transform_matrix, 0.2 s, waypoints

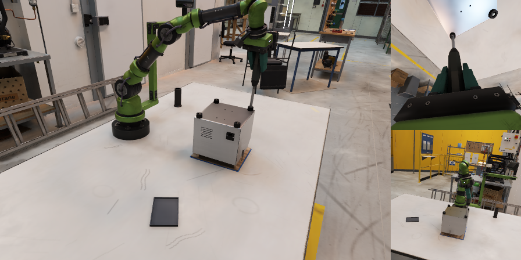R 509 146 354, 9 35 -93, -97 26 1, 33. Camera 752 -830 563, -40 80 -45, 88 47 5
matrix: -0.241 -0.967 0.087 0.509 -0.900 0.256 0.353 0.146 -0.363 0.007 -0.932 0.354; gripper: 0.033

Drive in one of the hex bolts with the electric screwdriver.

matrix: -0.241 -0.966 0.088 0.510 -0.902 0.257 0.348 0.146 -0.359 0.004 -0.933 0.350; gripper: 0.000
